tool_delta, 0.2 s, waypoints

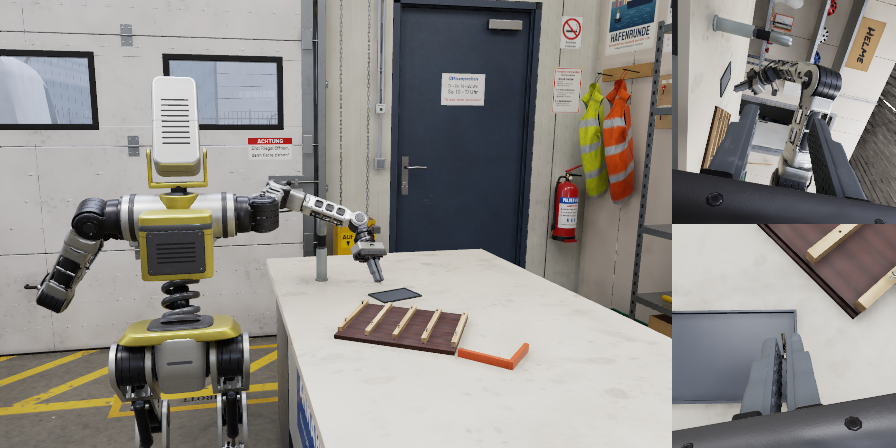R 137 473 1674, 30 77 -56, -77 -15 -62, 6. L -565 329 1776, 98 0 20, 0 -100 0, 40. Base. Camera 1301, 0 17 98, 100 0 0

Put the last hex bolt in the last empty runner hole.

R516509500495491487494 L500500500500500500500
